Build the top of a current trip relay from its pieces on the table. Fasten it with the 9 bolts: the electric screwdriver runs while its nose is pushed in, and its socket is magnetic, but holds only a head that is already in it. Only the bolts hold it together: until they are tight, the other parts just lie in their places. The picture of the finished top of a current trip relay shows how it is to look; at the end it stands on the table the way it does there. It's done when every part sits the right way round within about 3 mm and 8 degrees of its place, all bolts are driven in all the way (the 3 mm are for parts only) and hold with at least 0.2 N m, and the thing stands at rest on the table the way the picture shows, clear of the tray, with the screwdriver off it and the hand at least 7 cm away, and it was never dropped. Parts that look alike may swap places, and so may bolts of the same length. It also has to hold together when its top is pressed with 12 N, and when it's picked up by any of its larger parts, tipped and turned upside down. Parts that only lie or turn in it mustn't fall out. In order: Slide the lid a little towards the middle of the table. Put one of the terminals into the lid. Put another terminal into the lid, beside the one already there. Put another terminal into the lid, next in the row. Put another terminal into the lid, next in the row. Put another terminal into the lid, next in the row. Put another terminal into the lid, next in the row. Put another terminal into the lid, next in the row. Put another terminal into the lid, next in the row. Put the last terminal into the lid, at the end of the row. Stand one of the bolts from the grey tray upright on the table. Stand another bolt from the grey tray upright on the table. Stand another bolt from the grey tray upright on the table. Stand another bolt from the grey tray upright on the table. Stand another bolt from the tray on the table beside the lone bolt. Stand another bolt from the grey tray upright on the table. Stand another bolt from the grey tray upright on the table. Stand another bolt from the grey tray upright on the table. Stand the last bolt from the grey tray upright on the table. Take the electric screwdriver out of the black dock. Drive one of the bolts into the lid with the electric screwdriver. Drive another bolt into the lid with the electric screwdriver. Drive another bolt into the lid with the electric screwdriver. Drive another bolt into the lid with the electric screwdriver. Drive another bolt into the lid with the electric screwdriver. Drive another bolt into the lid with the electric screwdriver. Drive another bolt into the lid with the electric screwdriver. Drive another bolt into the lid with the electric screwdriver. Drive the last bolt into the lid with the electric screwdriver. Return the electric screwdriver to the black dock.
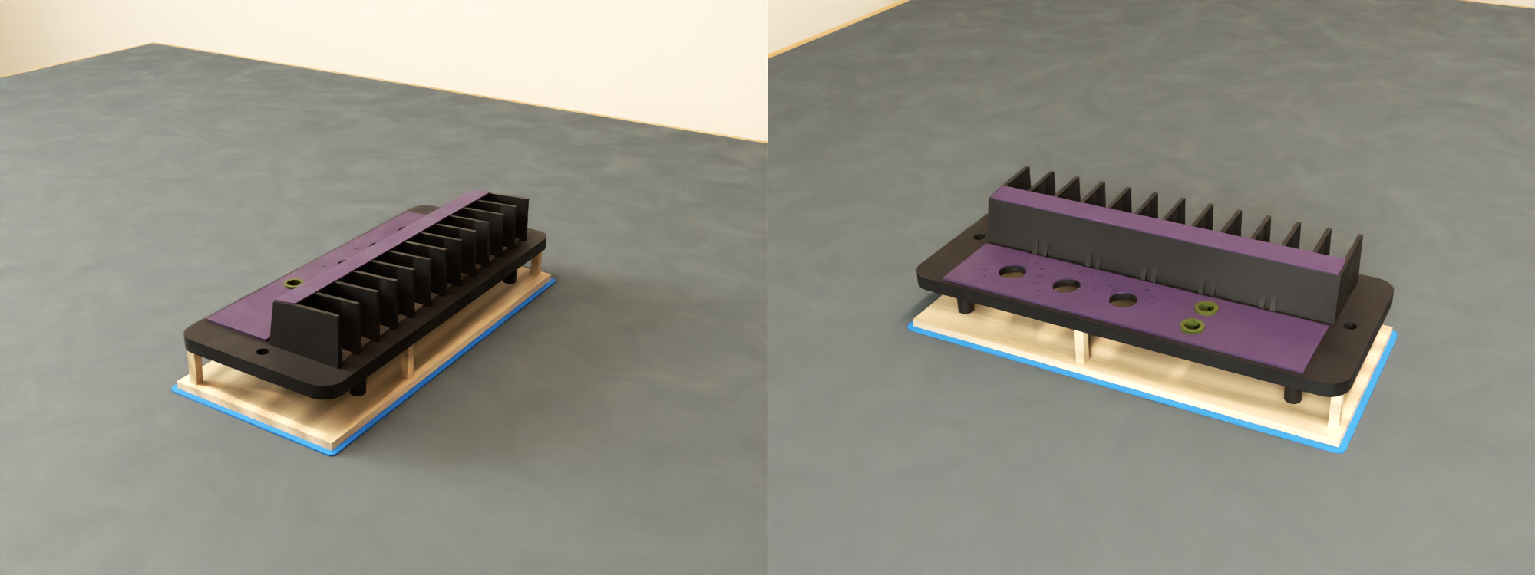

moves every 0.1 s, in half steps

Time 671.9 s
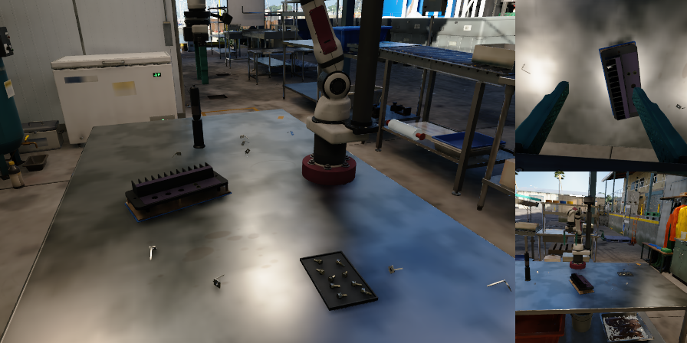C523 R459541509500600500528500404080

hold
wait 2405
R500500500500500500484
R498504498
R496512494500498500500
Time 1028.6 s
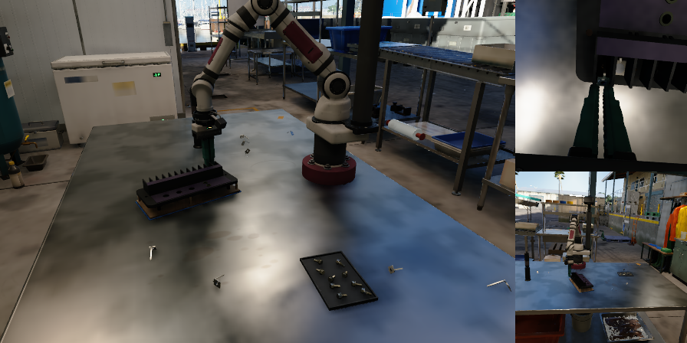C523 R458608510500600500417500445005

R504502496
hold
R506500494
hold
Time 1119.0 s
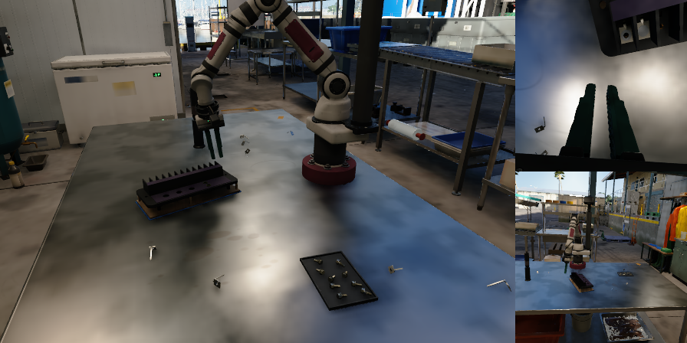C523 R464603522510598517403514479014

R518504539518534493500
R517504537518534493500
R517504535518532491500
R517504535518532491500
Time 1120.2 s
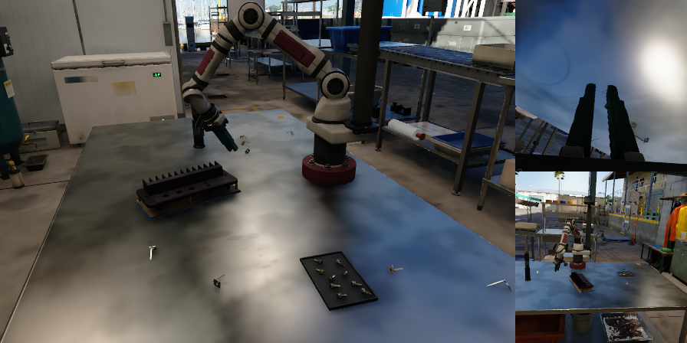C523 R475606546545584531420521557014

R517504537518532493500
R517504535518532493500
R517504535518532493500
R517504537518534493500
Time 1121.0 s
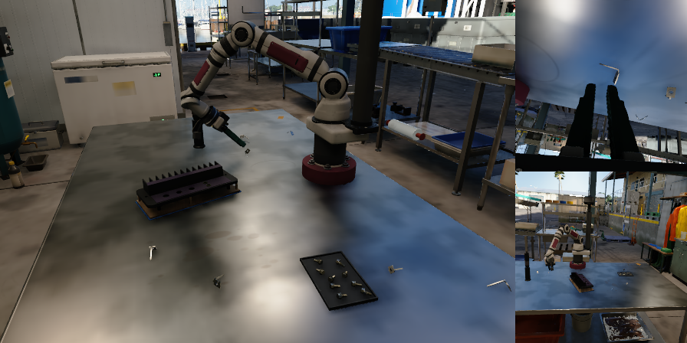C523 R483607563567571523460508591014

R515510531516528493500
R511516526512522496500
R509522520510516498500
R504522512506510498500
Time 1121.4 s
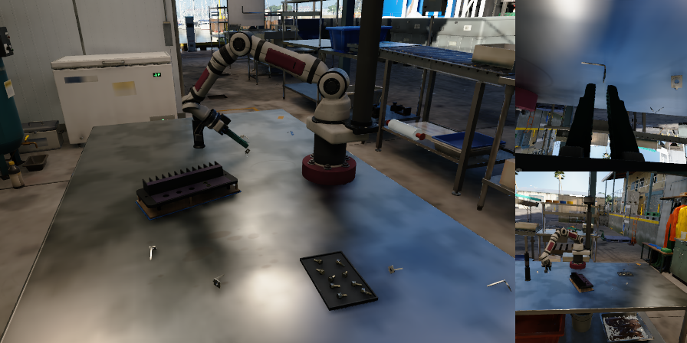C523 R485610568573566517476501597014

R500518504
R500514500
R500512498
R500510498
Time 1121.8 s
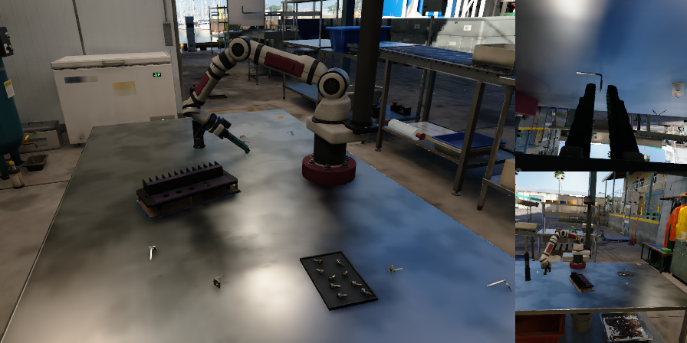C523 R486614569574565516479500598014

R500508500
R500506500
hold
R498502500
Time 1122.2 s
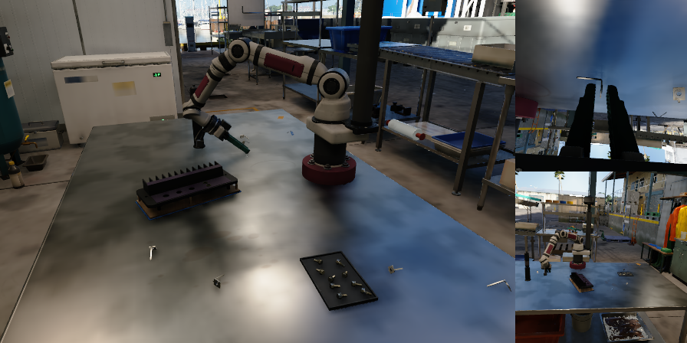C523 R486615569574566516479500598014

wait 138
R500500500500500500486
hold
hold
hold
hold
hold
hold
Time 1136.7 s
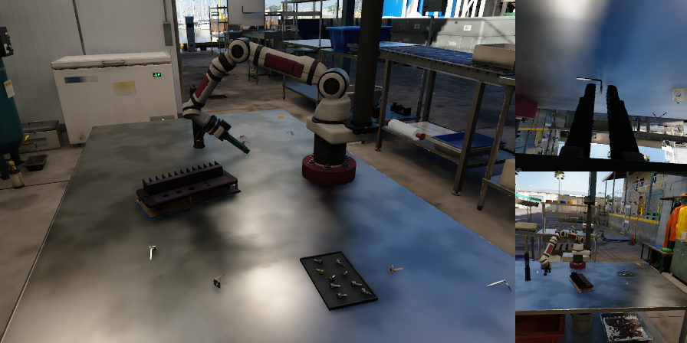C523 R485615569574566516479500598014

hold
hold
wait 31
R500496500
R500488500
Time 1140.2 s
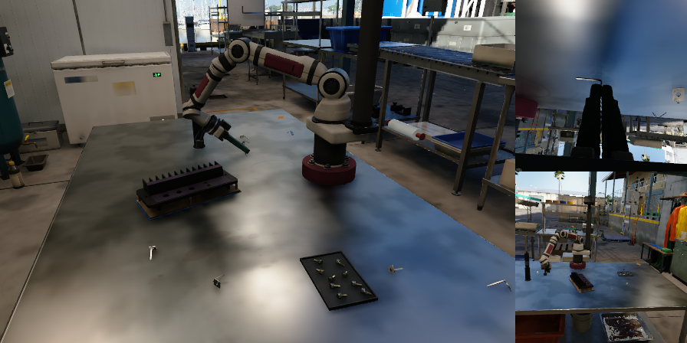C523 R485615569574566516479500598002

R496480496500498502500
R494474492498496504500
R483478487494490510500
R473484477491482516500
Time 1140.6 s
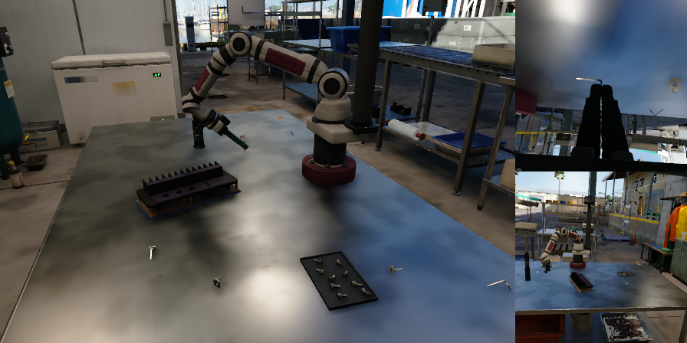C523 R484611567570569518475500597002

R467490473491478520500
R463496469489476522500
R461498469489476522500
R461500469489476522500
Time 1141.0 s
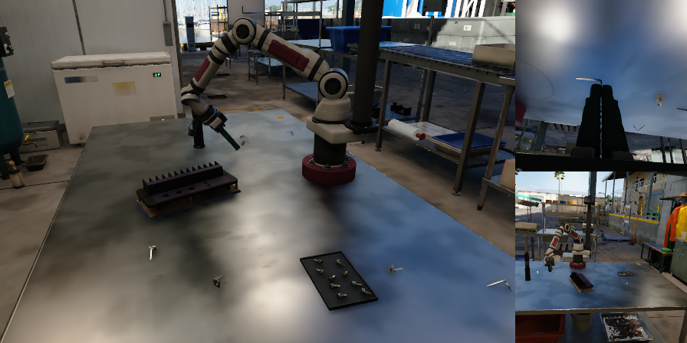C523 R476609561554580524458502591002

R463502467487476525500
R465502467487476525500
R463502467487474523500
R461502467487474523500
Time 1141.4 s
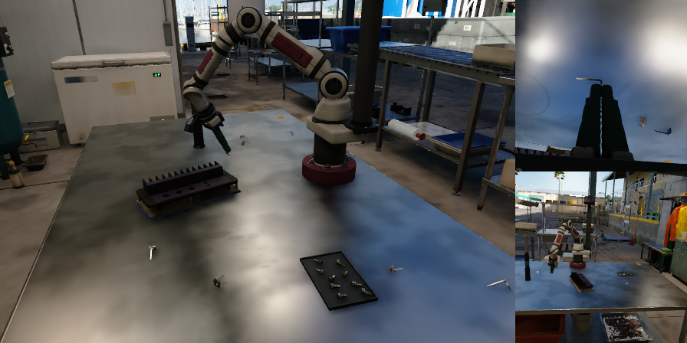C523 R468609554535590525441501581002

R461502467487476525500
R463500467489476524500
R463500469489476524500
R463500469487474523500
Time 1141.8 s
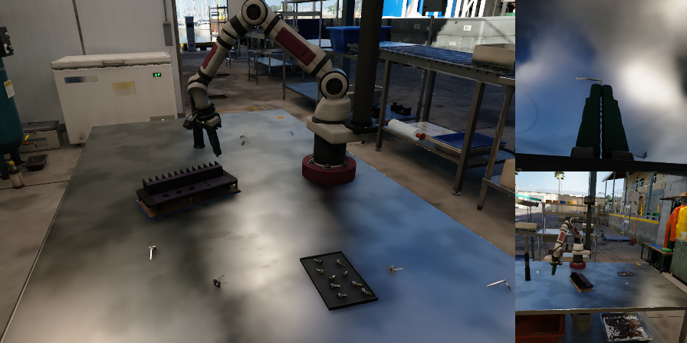C523 R460610547514597522427495569002

R461500469487474523500
R461502469487476525500
R465504471489478522500
R471508475491480518500
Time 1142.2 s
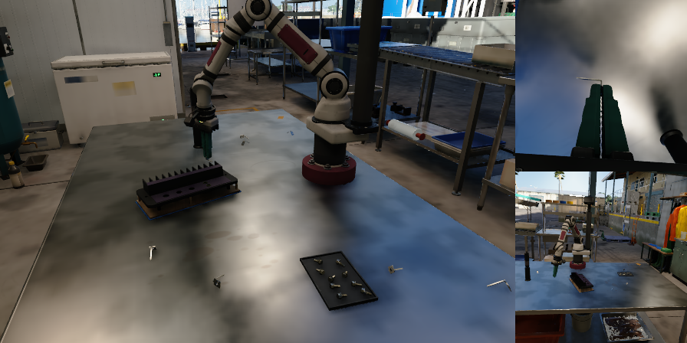C523 R452610541495599514418488555002

R477510481493484514500
R483514487494488512500
R490516492496492508500
R496514496496496504500
